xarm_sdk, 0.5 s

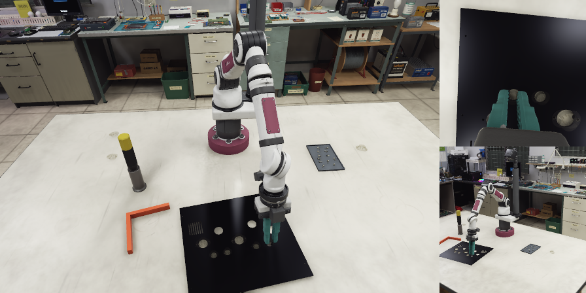R 476 94 35, 14 2 -99, 18 -98 0, 11. Camera 883 -28 675, -78 -1 -62, 2 100 -3
arm.set_servo_cartesian([476.5, 94.1, 34.7, 179.7, -8.1, 10.6])
arm.set_gripper_position(113)

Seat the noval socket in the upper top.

arm.set_servo_cartesian([475.9, 92.8, 22.6, 179.8, -8.1, 10.6])
arm.set_gripper_position(1)
